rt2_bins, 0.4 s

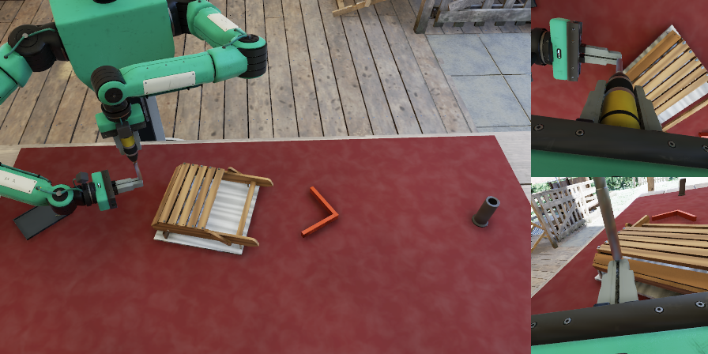R 505 -89 117, 3 99 -11, 100 -3 -1, 2. L 506 -80 264, 0 0 -100, 3 100 0, 34. Base. Camera 1401 -94 1136, -58 27 -77, 41 91 1

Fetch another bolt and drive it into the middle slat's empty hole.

0 128 128 128 128 128 128 255 128 128 123 128 128 128 254 128 128 128
